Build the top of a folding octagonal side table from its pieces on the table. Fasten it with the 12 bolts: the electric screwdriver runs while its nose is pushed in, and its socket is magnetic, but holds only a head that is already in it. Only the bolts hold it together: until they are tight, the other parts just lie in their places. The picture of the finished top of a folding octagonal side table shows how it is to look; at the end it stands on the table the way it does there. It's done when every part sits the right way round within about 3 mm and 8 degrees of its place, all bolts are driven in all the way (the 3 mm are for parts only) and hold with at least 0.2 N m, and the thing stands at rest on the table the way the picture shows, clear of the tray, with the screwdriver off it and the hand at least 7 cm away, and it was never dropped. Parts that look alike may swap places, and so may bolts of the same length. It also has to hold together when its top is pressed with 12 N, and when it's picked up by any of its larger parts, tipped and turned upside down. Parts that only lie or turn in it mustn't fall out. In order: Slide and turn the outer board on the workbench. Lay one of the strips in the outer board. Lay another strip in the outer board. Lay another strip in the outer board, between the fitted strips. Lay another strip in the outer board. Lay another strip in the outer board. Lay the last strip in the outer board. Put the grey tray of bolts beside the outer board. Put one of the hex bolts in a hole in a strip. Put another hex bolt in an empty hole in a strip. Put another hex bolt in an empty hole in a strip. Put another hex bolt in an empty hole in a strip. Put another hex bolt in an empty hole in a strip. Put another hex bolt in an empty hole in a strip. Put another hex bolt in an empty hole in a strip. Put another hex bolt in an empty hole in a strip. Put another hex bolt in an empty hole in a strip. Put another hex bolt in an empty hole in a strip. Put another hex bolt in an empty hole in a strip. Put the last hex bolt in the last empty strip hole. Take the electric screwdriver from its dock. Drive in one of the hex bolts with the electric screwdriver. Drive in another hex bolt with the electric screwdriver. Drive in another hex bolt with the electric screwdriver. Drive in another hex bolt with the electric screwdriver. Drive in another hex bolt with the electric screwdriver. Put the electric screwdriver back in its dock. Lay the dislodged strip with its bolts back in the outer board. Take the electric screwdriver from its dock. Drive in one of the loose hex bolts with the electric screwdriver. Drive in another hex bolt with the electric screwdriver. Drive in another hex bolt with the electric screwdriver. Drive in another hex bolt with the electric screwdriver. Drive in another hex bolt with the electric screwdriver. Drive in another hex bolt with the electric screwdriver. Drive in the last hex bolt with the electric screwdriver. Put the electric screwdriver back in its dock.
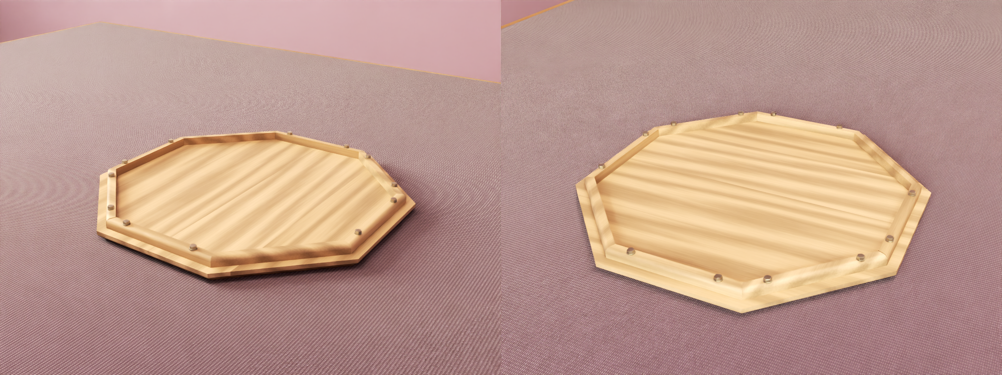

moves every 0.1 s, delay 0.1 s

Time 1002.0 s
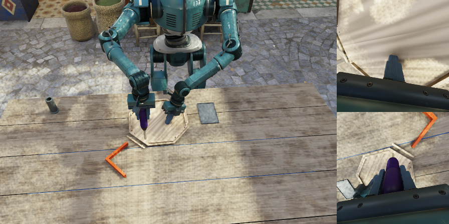C548 R473720439501600500400501490033e435663504 L499762467468593481584537539000e576679513

R500505500
R500505500
R500505500
R500504500
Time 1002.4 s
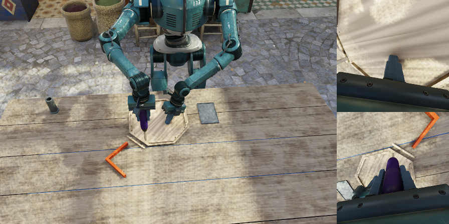C548 R473722439500600500400500490033e435665504 L499762467468593481584537539000e576679513

R500503499
hold
hold
R500500500
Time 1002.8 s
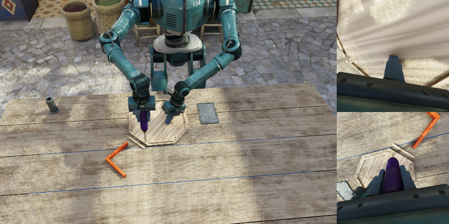C548 R473723439500600500400500491033e435665504 L499762467468593481584537539000e576679513

hold
hold
R500500499
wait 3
R500500500
R500500499
R500500499
R500500499
hold
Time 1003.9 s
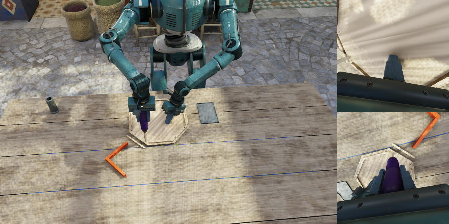C548 R473723439501600500400501490033e435665504 L499762467468593481584537539000e576679513

hold
R500500500
hold
hold
R499500499
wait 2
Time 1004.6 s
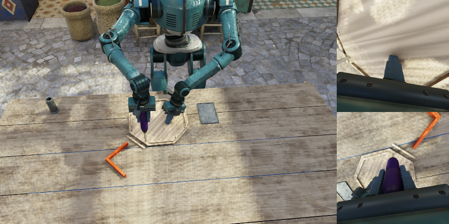C548 R473724439501600500400501490033e435665504 L499762467468593481584537539000e576679513

hold
R501500500
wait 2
R500500499
hold
R500500500
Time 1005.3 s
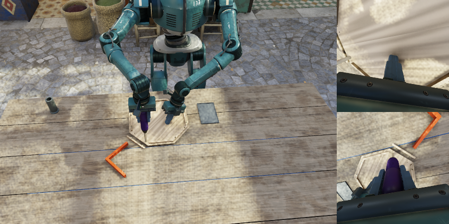C548 R473724439501600500400500490033e435666504 L499762467468593481584537539000e576679513

hold
R499501500
hold
hold
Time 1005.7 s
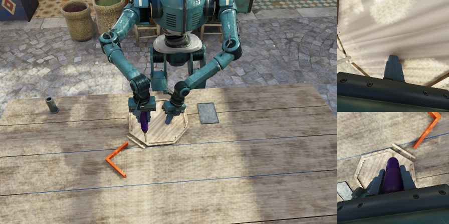C548 R473724439501600500400501490033e435666504 L499762467467593481584537539000e576679513

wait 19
R499500499
R499496500
R500493500
R500492499
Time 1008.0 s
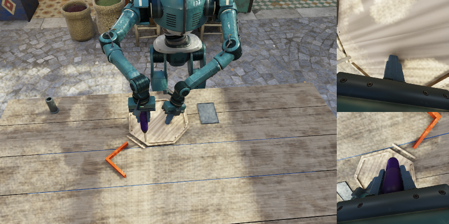C548 R473723439500600500400500490033e434665505 L499762467468593481584537539000e576679513

hold
R500497499
R500499499
R500501499
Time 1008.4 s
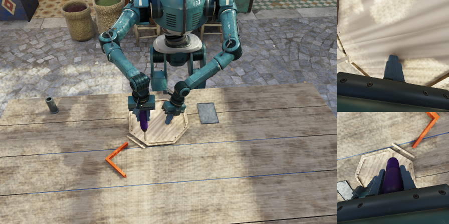C548 R473722439500600500400500490033e434665504 L499762467468593481584537539000e576679513

R500504499
R500504499
R500504499
R500503499
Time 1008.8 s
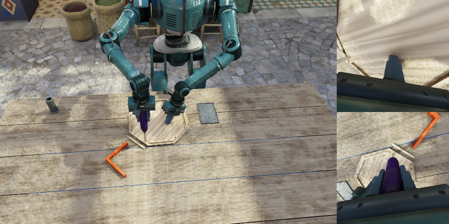C548 R473723439501600500400501491033e435665504 L499762467468593481584537539000e576679513

R500502500
R500501500
R500501500
R500502500
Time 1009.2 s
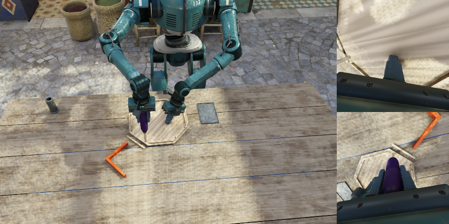C548 R473724439500600500400500490033e435666504 L499762467467593481584538539000e576679513

hold
hold
hold
hold
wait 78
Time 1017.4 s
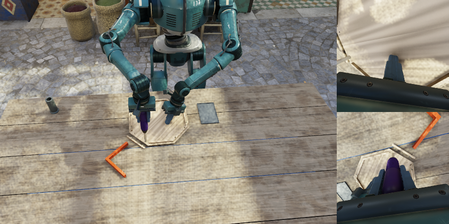C548 R473724439500600499400500490033e435666505 L499762467467593481584538539000e576679513

hold
hold
hold
hold
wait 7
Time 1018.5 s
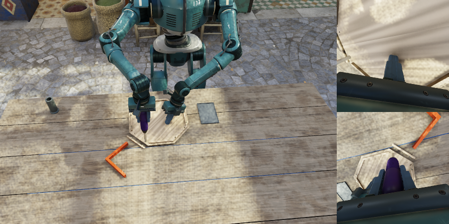C548 R473724439500600499400500490033e435666505 L499762467467593481584538539000e576679513

hold
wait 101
R500499500
R500495500
R498487500
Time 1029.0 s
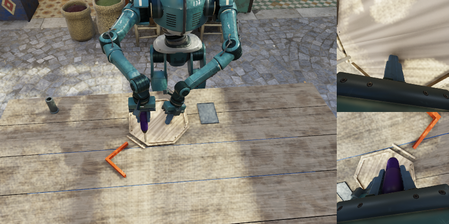C548 R473724439500600500400500490033e434665505 L499762467468593481584537539000e576679513

R494476501
R484474505
R470481512
R459488516
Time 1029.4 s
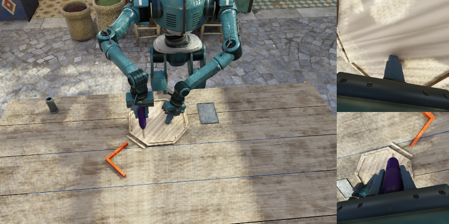C548 R467715442500600500400500490033e428662507 L499762467467593481584538539000e576679513

R454492518e461494522
R454494518 L500504501
R454494519 L501499501
R454495519 L506492501501499499500
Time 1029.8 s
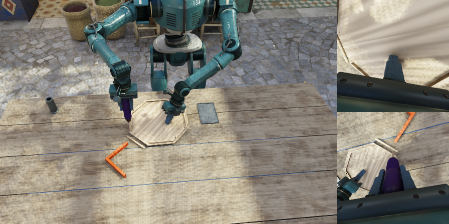C548 R447712450501600500400501491033e412660517 L499762467468593481584537539000e576678513

R452493519 L514482502502498498500
R452492520 L526478503503496497500
R453492520 L539481505504495495500
R453492519 L548486506505493494500
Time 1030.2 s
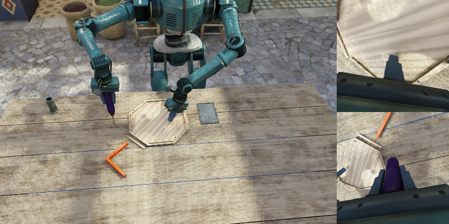C548 R430710457501600500400501490033e400659529 L506755468472594483584533543000e585671512

R453491519 L552489507506493494500
R452491520 L554489507506493493500
R452491520 L555489506506493493500
R452492520 L555487506506492493500
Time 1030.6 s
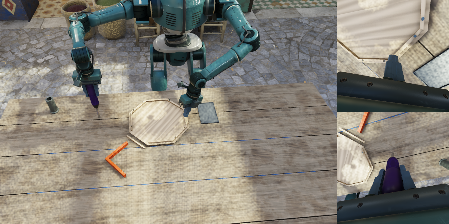C548 R407706466501600500400501490033e393659540 L531749471483598489581520555000e599664515

R453493519 L554487506506492494500
R453493519 L553486506506492494500
R454492519 L553487506506493493500
R455492520 L549488506505494493500e522486513
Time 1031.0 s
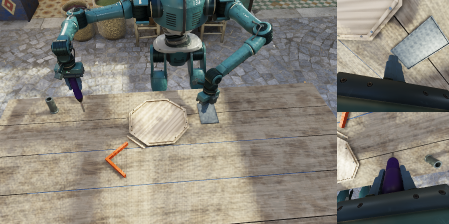C548 R390704473501600500400501490033e388658549 L551744473491599494576510564000e612659520

R454493520e495499515 L542489505505494495500
R452493519 L532492505504495496500
R452492517 L521494503502497497500
R454495517 L511500503502499498500
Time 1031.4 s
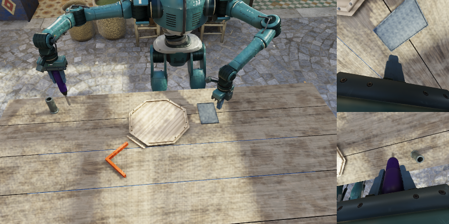C548 R367701482501600500400501490033e387658554 L568740476499600500571501570000e618654524

R454493517
R457493516 L501500500
R462493514
R472494510
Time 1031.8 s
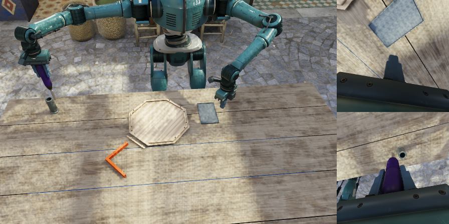C548 R351699488501600500400501491033e387657553 L569740476500600501571499571000e619654524

R483496506
R492497503
R497498501
hold
